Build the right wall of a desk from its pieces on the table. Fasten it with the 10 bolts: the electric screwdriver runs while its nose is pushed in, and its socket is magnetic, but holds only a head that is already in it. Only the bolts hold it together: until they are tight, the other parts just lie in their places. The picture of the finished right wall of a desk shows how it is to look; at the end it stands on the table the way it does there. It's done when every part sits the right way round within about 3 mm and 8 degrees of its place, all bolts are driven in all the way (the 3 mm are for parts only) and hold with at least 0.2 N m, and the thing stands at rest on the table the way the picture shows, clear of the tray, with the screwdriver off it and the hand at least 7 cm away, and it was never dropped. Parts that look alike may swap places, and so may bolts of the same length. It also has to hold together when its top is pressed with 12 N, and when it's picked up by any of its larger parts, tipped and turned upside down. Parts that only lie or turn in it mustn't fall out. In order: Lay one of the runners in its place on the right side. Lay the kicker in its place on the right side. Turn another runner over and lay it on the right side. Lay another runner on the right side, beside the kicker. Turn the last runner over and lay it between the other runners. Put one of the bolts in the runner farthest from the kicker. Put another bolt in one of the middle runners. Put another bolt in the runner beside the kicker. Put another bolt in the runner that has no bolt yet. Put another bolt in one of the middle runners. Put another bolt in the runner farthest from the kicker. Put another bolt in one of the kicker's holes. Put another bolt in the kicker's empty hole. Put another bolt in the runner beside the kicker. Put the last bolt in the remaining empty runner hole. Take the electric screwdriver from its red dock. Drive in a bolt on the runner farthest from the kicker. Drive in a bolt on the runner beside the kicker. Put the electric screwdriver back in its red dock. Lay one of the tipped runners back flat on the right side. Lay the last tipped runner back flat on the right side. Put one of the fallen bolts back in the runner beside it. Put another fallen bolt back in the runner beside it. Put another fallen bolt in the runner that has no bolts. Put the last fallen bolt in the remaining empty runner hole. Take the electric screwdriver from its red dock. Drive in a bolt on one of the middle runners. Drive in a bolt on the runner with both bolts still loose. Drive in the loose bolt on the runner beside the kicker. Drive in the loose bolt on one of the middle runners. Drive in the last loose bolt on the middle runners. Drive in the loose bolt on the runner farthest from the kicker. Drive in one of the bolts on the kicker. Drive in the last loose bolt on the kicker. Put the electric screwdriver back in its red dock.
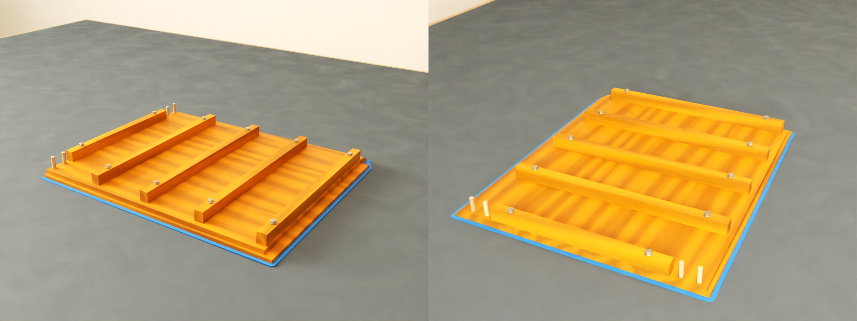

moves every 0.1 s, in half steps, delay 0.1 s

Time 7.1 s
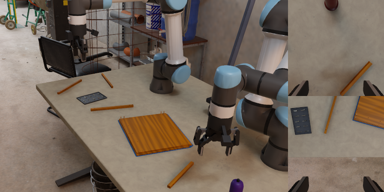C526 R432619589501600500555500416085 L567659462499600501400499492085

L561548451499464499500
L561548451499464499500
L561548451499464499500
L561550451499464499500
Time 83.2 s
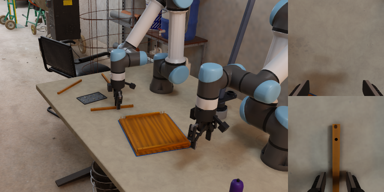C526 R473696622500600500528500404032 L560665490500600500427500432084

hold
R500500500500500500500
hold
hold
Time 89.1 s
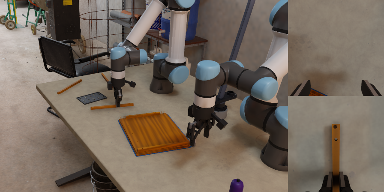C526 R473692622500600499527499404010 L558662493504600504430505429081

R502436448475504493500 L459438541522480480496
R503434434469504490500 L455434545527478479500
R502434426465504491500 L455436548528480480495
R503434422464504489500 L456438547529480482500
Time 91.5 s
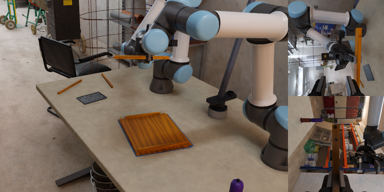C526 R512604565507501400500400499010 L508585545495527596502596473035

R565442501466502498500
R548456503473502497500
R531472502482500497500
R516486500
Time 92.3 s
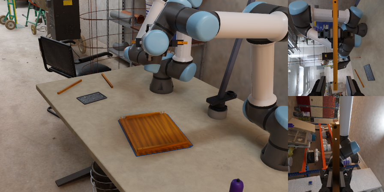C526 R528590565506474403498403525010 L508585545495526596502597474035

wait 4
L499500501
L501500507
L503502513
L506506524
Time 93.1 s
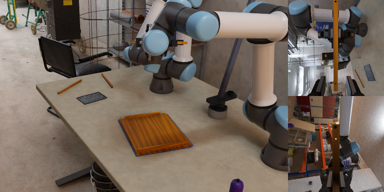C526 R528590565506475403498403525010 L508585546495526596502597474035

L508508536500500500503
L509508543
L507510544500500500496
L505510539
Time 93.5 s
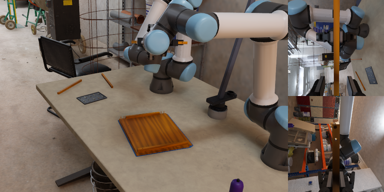C526 R528590565506475403498403525010 L510587554495526596502597474037

L504508531
L502504520
L501502510
hold
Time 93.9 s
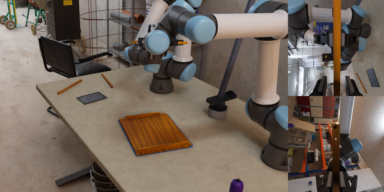C526 R528590565506475403498403525010 L511588559495526596502597474031

hold
L500500500500500500469
hold
hold
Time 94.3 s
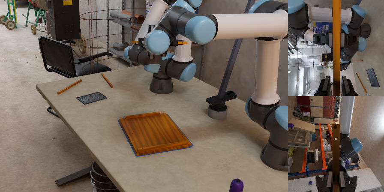C526 R528590565506474403498403526010 L511589560495526596502597474010

hold
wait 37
R500500500500500500527
hold
hold
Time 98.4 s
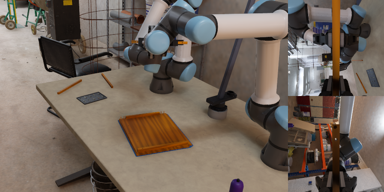C526 R528590565506474403498403526013 L511589560495526596502597474010

hold
hold
R499502508
R499506520
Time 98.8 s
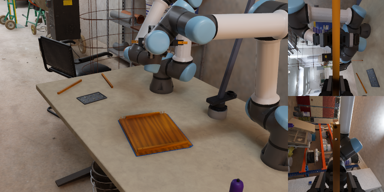C526 R528590565506474403498403526037 L511589560495526596502597474009

R496510535
R490514549
R480516555504504502500 L501504499497504500500
R467518553508508501503 L504510499496508501500
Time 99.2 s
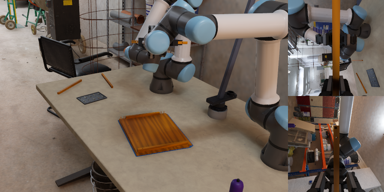C526 R527592573505474404498403526037 L511589560495526596502597474009

R452516548516514500500 L507518499493516501500
R435516541521520500500 L509526498489524499500
R426516534526524499500 L510534496487530501500
R420514531527526497505 L511538498486534502500
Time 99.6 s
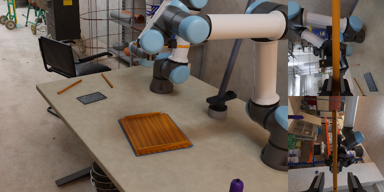C526 R517596583496484401501401516040 L512592559505531595498595469009

R417514530529528496500 L511540498486536502500
R413514532530530495503 L510540496484536503500
R414516533530530492500 L510540496484536503500
R419520535529530490504 L510540496486536505500
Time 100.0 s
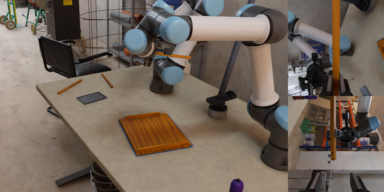C526 R499599590478504403499400496047 L515601558528542587487591461009

R424524541529530490500 L510540494485534508500
R428528548529530490503 L512540492485534508500
R432534555529532488500 L510540494485536508500
R434538558528532486503 L510540496487536509500
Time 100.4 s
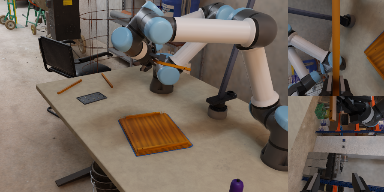C526 R483604598461524411490403478054 L517609557546552572472585456009

R437538559526530487500 L510540496488534511500
R436538560525528486503 L510538496488534511500
R436540560525528483500 L512540495488534511500
R434544561524530482503 L510540494488536513500
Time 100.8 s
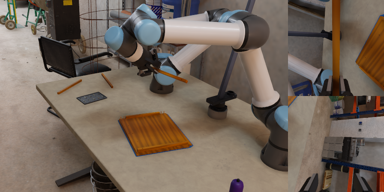C526 R469612610448544427474410465059 L519618556559561553455579459009

R441546563524530482500 L512540495489534515500
R448548568522528480503 L512538495492534515500
R456548574520528480500 L512538495492536515500
R459554577520528480503 L509538495492536515500
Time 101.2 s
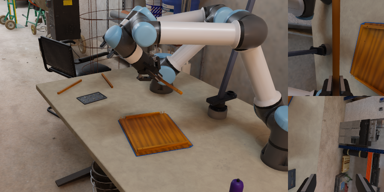C526 R456622624443562446454421459064 L522627555563570533437571468009

R463556579518528478500 L509538495493534517500
R465558582517528477503 L509538495495534515500
R467556580517528477500 L509538495496534517500
R467556577516528475503 L509538495496534517500
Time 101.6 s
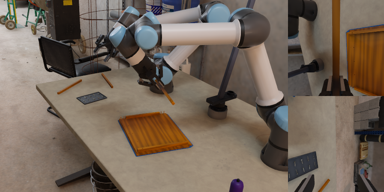C526 R448634641445576465434435461070 L524636553561578513424562484009

R469556576514528474500 L509538495497534518500
R473558575514528474500 L510540496499536517500
R480560577513526475500 L509538498500536518500
R487566576510526475505 L509538495502534517500
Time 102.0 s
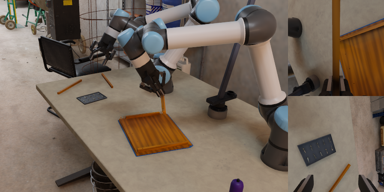C526 R442646657456588483417453471073 L526644552553585498415553504009

R493568573508526476500 L509538495502534517500
R499568571508524476500 L509538495503534516500
R500570572506524476500 L509538495505534517500
R496570573504524475505 L509538495506534516500
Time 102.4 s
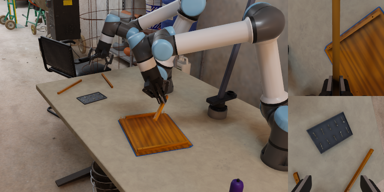C526 R440661673471596494406471485078 L527653551540591487414542528009

R496572573504524475500 L509538498506534516500
R496570573503524476500 L507538499508534515500
R496562565503522479500 L508538501509534516500
R498554555501518480500 L510538499510534515500
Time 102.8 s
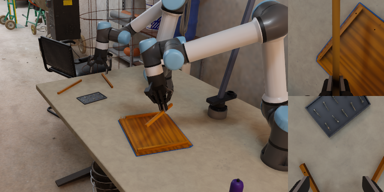C526 R440676689489599499401489502083 L529662550526595483420531552009

R499540541501512486500 L509538498511534512500
R500526527501508492500 L507538499511534512500
R499510514 L507538499511534512500
L509538498512534511500
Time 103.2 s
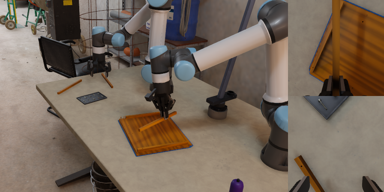C526 R440685698500600499401500512083 L531670550513598486434520573009

L509538498514534509500
L509538498515534508500
L509534498514530506500
L508528501511526506500
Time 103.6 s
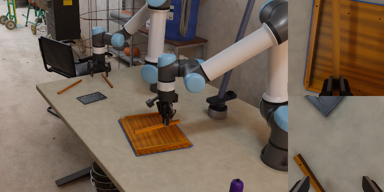C526 R439686699500600500401500513083 L532679549504600493455508589009

L507520502507518505500
L504514502505510503500
L501506501503506500500
hold
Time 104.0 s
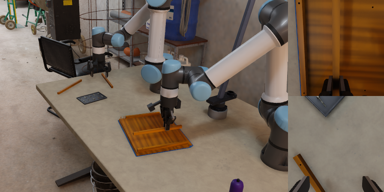C526 R439686699500600500401500512083 L534683550500600499468500595009

L500500500500500500500
hold
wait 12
L500504500
L499510499
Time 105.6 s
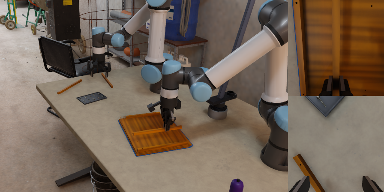C526 R439686699500600500401500512083 L534684550500600500469500595009

L499522499
L500530500
L500532500
L499526499
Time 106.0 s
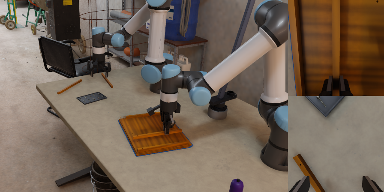C526 R439686699500600500401500512083 L534689550500600500469500595009

L500520497
L500512500
L500508500
L500506500
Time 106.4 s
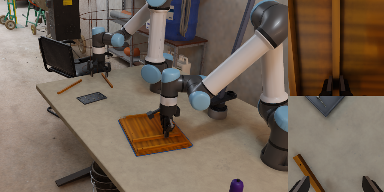C526 R439686699500600500401500512083 L533693549500600500469500595009

hold
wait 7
L500502500500500500516
hold
hold
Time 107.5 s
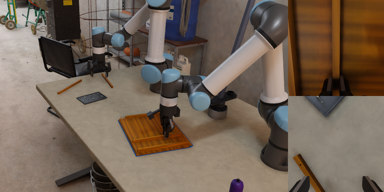C526 R439686699500600500401500512083 L533693549500600500469500595010

hold
hold
L500496500
L500490500500500500504
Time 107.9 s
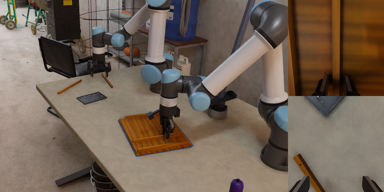C526 R439686699500600500401500512083 L533693549500600500469500595026

L500480500
L500472500500500500513
L501464501
L501458501500500500520
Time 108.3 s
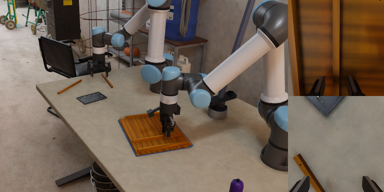C526 R439686699500600500401500512083 L533689549500600500469500595045

L501456499
L500458497501500499514
L499462499
L500468500499500499503
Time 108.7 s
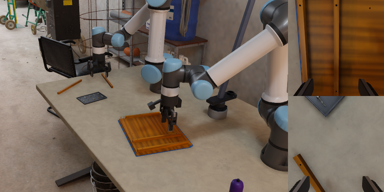C526 R439686699500600500401500512083 L534680549499600500469499595082

L499476501
L499486501
hold
L500498500
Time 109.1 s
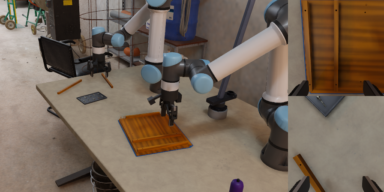C526 R439686699500600500401500512083 L534675549500600500469500595085

hold
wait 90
R501502501
R504502502500496500500
R510502505500488500491
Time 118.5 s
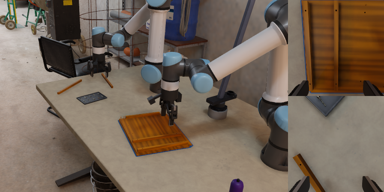C526 R440686699500600500401500512083 L534675549500600500469500595085

R516502509500482500500
R525504516500476500478
R527504519500472500500
R529506520500468500489
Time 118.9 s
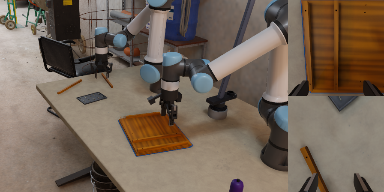C526 R444686701500600500400500497061 L534675549500600500469500595085

R530508522501466499500
R529508520501468499491
R526510517500472500500
R520514514500478500495
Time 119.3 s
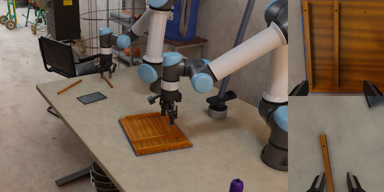C526 R450688705500600500404500472038 L534675549500600500469500595085

R516518509501484499500
R510522505501490499500
R504526502
R500522500
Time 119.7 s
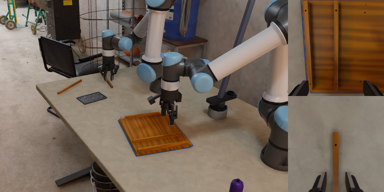C526 R453692707500600500407500462032 L534675549500600500469500595085

R500516500
R500508500500500500503
R500502500500500500503
R500500500500500500494
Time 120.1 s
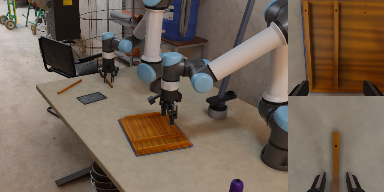C526 R453695707500600500407500462035 L534675549500600500469500595085

R500500500500500500465
hold
hold
hold
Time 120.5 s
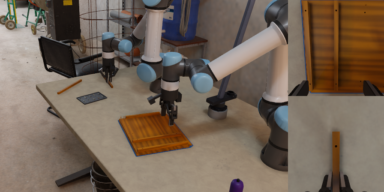C526 R453695707501600500407500462010 L534675549500600500469500595085

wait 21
R500496500 L503498495
R500486500 L508496485
R503476492501498501500 L516494464
R511470482500494500500 L525492443
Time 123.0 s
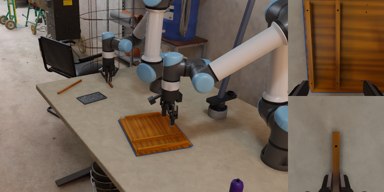C526 R453694707500600500407500462010 L534674548500600500469500595085

R520470466500488500500 L533488428
R529474448500482500500 L539486417
R538480431501476499500 L541486413
R544486423499472499500 L542484412
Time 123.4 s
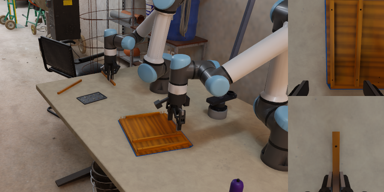C526 R457688700500600500411500454010 L541672533499600500469500595085

R547490418499470499500 L542484412
R546492416499470499500 L542486412
R548492415499470499500 L544486411
R546492416499470499500 L541486413
